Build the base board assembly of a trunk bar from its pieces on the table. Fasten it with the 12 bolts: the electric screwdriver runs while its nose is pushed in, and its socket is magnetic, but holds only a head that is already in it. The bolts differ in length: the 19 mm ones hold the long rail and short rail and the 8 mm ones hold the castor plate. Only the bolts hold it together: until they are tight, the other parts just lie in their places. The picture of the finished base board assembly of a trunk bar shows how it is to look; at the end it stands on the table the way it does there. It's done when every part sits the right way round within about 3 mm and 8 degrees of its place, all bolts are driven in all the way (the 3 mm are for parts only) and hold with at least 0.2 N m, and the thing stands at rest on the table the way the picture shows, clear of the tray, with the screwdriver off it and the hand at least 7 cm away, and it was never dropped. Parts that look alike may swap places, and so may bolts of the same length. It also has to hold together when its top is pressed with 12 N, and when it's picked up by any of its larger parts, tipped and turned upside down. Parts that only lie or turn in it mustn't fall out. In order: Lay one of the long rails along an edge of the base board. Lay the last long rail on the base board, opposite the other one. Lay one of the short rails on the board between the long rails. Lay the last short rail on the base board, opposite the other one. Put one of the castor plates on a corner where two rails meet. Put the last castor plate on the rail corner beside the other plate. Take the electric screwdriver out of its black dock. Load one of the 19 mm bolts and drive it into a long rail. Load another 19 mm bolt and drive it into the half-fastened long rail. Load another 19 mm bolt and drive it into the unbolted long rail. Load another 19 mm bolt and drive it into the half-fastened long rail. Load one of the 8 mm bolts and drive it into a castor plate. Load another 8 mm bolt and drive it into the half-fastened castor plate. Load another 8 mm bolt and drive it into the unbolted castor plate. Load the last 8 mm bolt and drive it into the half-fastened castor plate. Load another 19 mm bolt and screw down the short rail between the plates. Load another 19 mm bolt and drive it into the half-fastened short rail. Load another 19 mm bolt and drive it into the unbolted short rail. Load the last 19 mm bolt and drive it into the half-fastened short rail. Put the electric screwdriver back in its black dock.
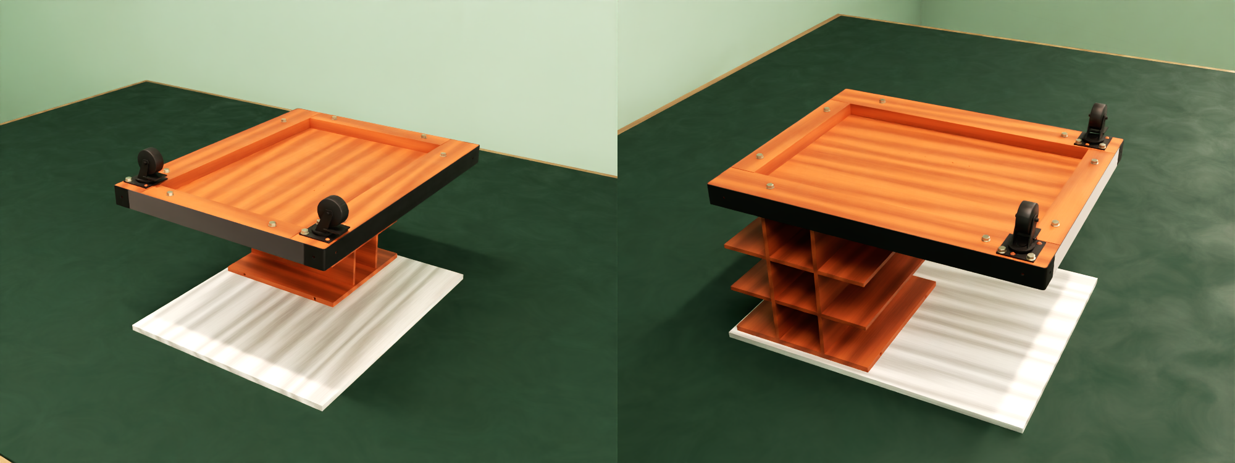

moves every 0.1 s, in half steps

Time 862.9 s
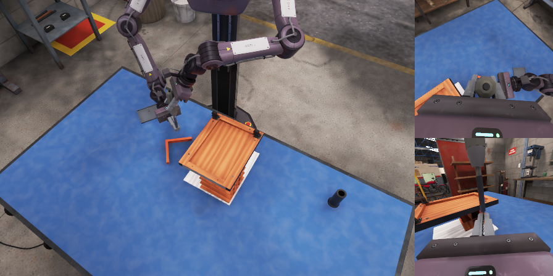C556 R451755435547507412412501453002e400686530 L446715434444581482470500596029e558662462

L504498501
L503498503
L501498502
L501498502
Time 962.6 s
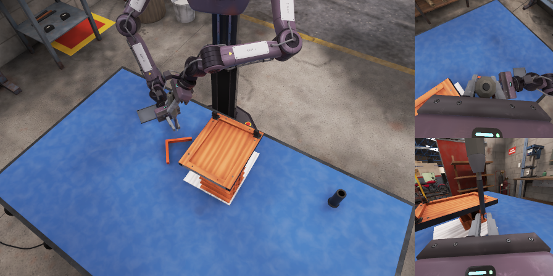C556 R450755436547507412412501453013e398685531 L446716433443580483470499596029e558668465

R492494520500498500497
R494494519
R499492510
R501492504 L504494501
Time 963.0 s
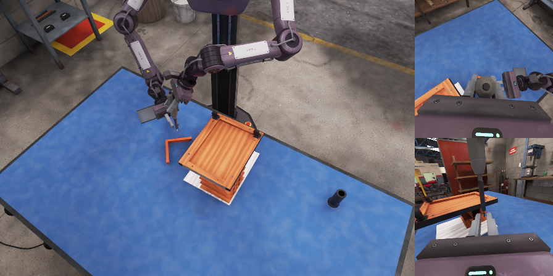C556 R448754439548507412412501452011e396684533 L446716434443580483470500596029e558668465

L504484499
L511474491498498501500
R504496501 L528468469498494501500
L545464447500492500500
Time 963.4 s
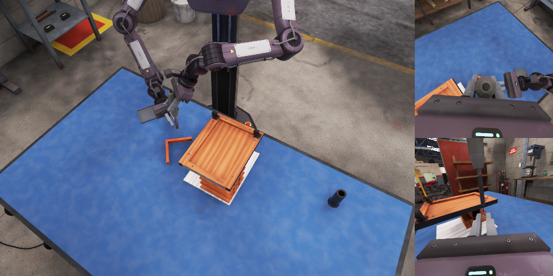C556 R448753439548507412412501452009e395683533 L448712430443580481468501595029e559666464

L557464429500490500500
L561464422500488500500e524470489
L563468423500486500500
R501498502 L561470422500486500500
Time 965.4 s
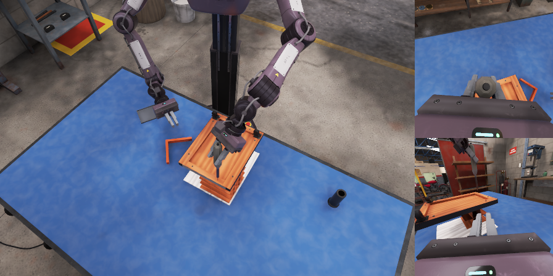C556 R448753439548507412412501452009e395683533 L491713371453580463439501579029e565655460

hold
hold
hold
hold
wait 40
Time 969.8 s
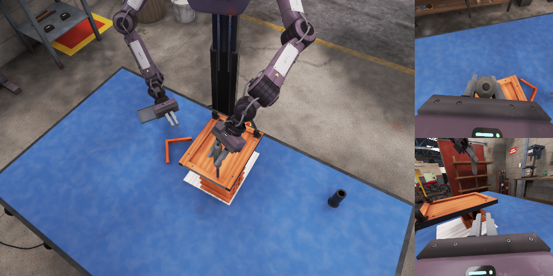C556 R448753439548507412412501452009e395683533 L491713371453580463439501579029e565655460

L501500504
L500508506
L500510508
L500506506
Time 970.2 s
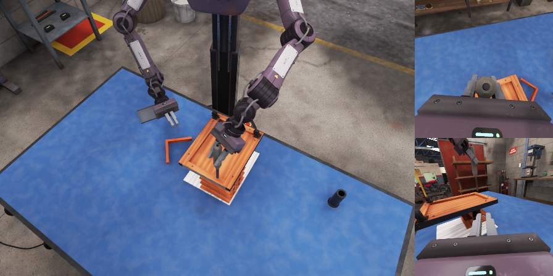C556 R448753439548507412412501452009e395683533 L491715372453580463439501579029e565655460

L501502504
L501502504
L503500505
L504498507
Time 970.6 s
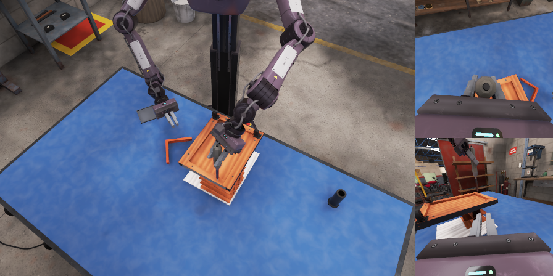C556 R448753439548507412412501452009e395683533 L491716372453580463439501579029e564656460

L502500507
L498498506
L497496503502500501500
L498496501
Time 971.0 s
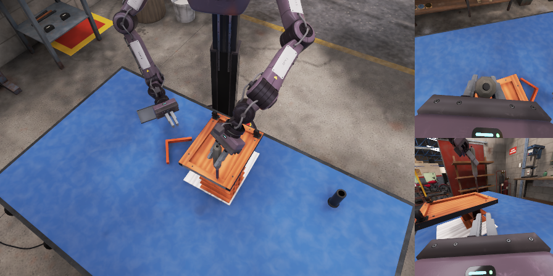C556 R448753439548507412412501452009e395683533 L490717372453580464439500579029e564656460

L500496500
L504494501
L505494504
L507496506
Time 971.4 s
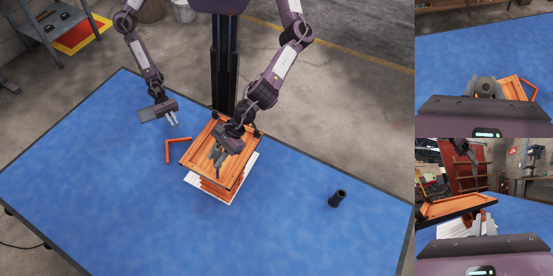C556 R448753439548507412412501452009e395683533 L491717371453580464439500579029e564656460

L504498507
L500498506
hold
L499496504
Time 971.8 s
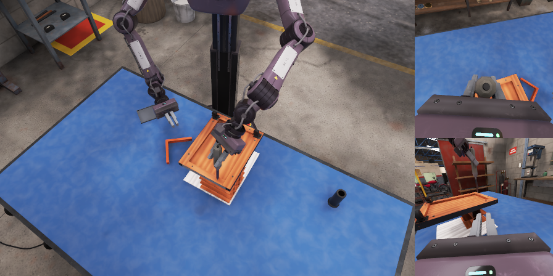C556 R448753439548507412412501452009e395683533 L491717372453580464439500579029e564656460

hold
hold
hold
hold
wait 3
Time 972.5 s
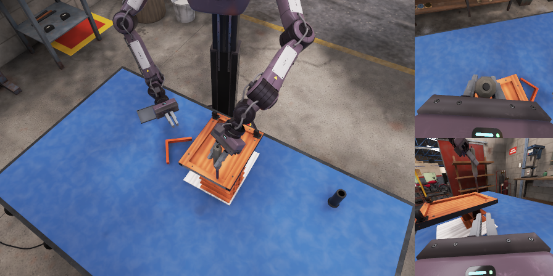C556 R448753439548507412412501452009e395683533 L491717372453580464439500579029e564656460

hold
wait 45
L501498504
L501504504
L501510504
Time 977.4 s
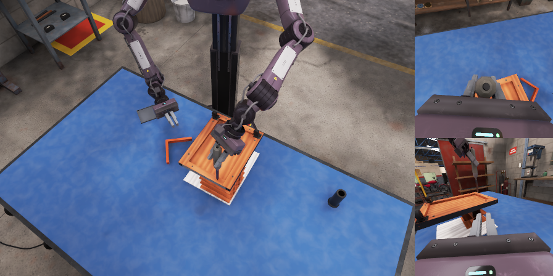C556 R448753439548507412412501452009e395683533 L491718372453580464439500579029e564656460

L503510505
L503508505
L501508504
L501512504
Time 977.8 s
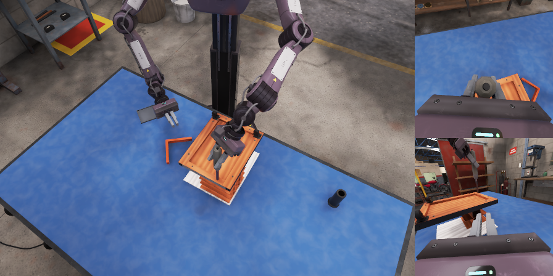C556 R448753439548507412412501452009e395683533 L491719372453580463439501579029e563657461

L501514504
L503514505
hold
L503512505
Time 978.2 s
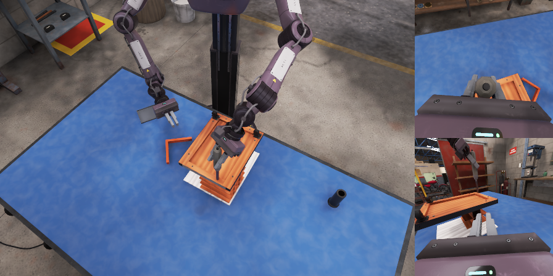C556 R448753439548507412412501452009e395683533 L491720372453580463439501579029e563657461

hold
hold
hold
hold
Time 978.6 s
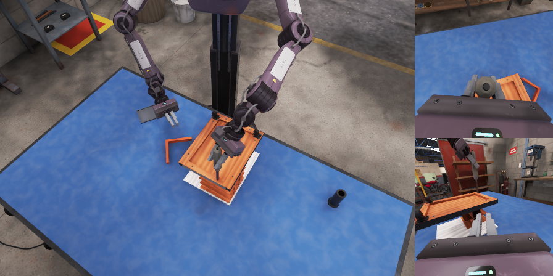C556 R448753439548507412412501452009e395683533 L491720372453580463439501579029e563657461

hold
hold
Le486516504
hold
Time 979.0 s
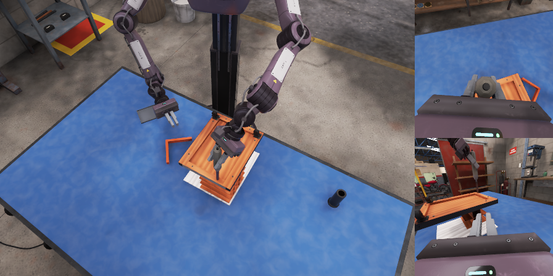C556 R448753439548507412412501452009e395683533 L491720372453580463439500579029e562658461

hold
hold
hold
hold
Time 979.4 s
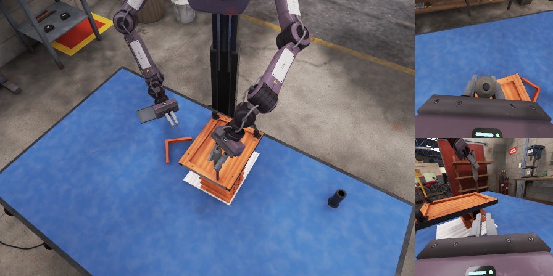C556 R448753439548507412412501452009e395683533 L491720372453580463439500579029e562659461

L501510504
hold
hold
hold
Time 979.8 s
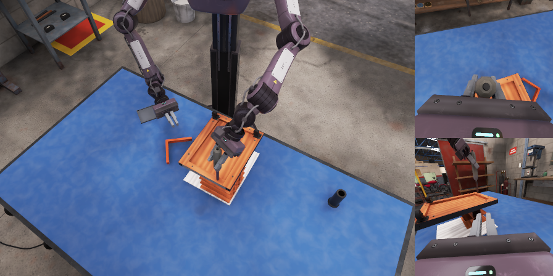C556 R448753439548507412412501452009e395683533 L491720372453580464439500579029e562659461

hold
L501510504
hold
L501510504
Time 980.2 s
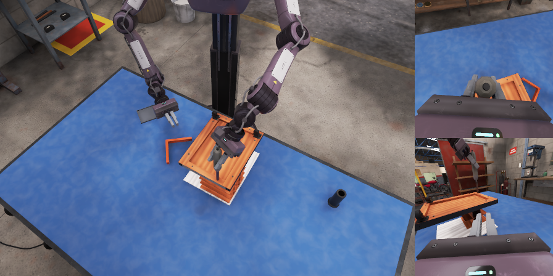C556 R448753439548507412412501452009e395683533 L491721371453581464439500579029e561659461

hold
hold
L501510504
L501512504
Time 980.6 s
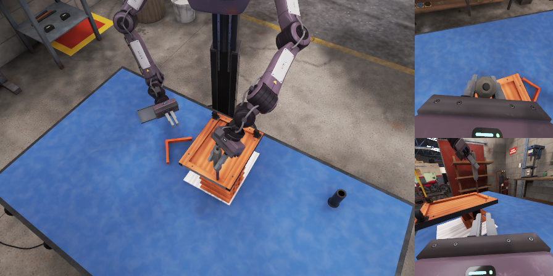C556 R448753439548507412412501452009e395683533 L491721372453580464439500579029e561659461

hold
hold
hold
hold
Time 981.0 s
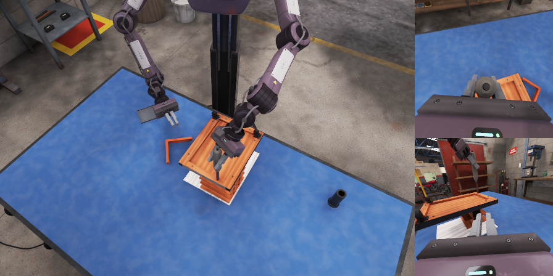C556 R448753439548507412412501452009e395683533 L491721372453581464439500579029e561659461

hold
hold
hold
L503512505
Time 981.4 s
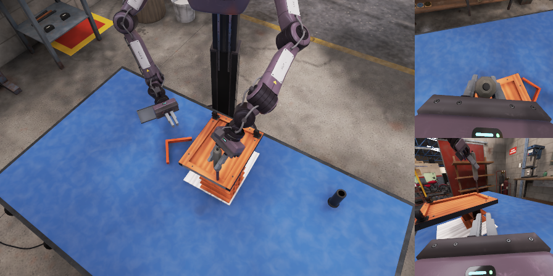C556 R448753439548507412412501452009e395683533 L491721372453580464439500579029e561659461

hold
hold
hold
hold
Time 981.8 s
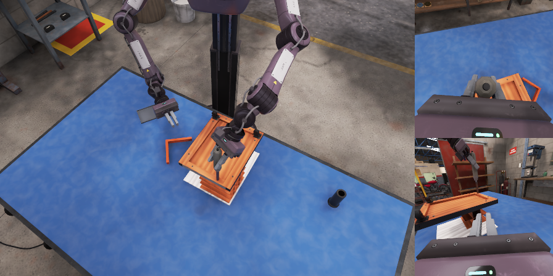C556 R448753439548507412412501452009e395683533 L491721372453580464439500579029e561659461

L500512506
hold
hold
hold
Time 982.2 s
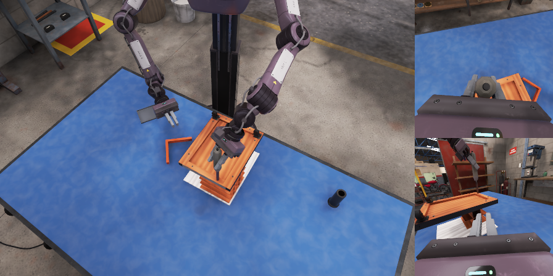C556 R448753439548507412412501452009e395683533 L491721372453580463439501579029e561659461

hold
hold
hold
hold
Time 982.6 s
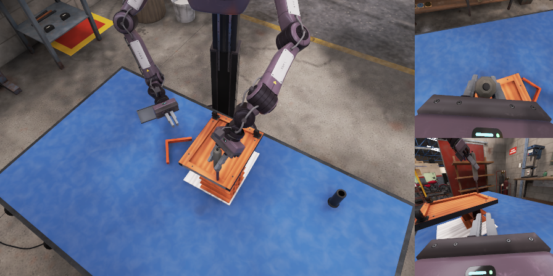C556 R448753439548507412412501452009e395683533 L491722372453580463439501579029e562659461

hold
hold
hold
hold
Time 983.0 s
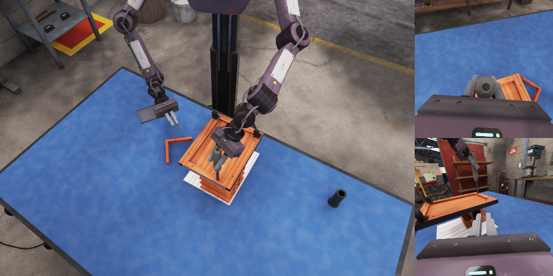C556 R448753439548507412412501452009e395683533 L491722372453580463439501579029e561659461

hold
L501510504
L501512504
hold
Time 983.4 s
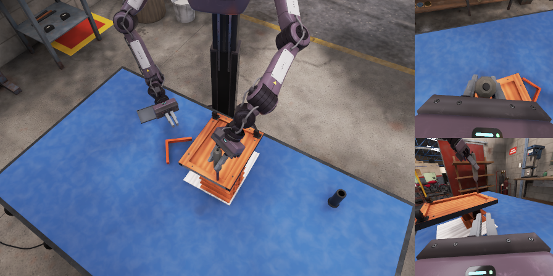C556 R448753439548507412412501452009e395683533 L491722371453580463439500579029e561659461

hold
hold
L501512504
hold
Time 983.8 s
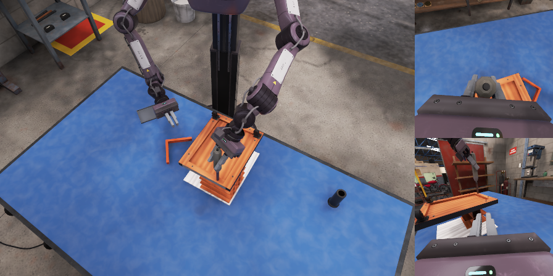C556 R448753439548507412412501452009e395683533 L491722372453581464439500579029e561659461

hold
hold
L501514504
hold
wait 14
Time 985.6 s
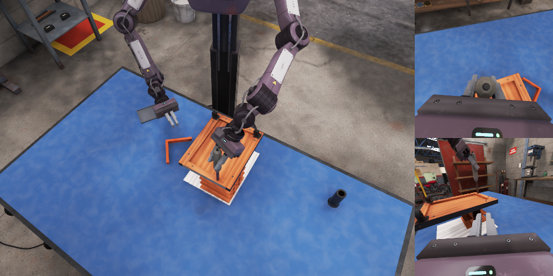C556 R448753439548507412412501452009e395683533 L491722372453581464439500579029e561659461

hold
hold
hold
hold
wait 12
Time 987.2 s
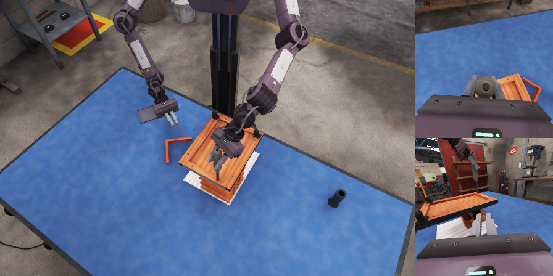C556 R448753439548507412412501452009e395683533 L491722372453581464439500579029e561659461

hold
hold
hold
hold
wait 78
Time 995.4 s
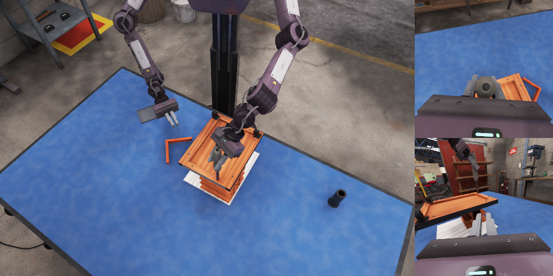C556 R448753439548507412412501452009e395683533 L491722372453581464439500579029e561659461

hold
hold
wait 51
R498498501 L503508505
R495494503 L501496504
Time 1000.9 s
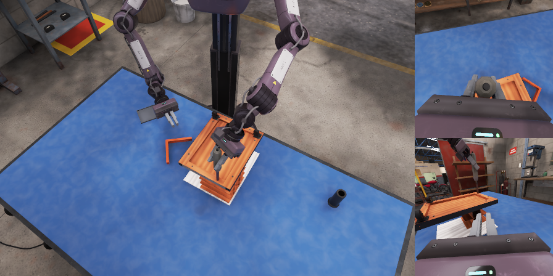C556 R448753439548507412412501452009e395683533 L491722372453581464439500579029e561659461

R488488505 L501478504
R479480508 L501458502500500500500
R469470514e472474502 L505434504
R459464519 L514428510
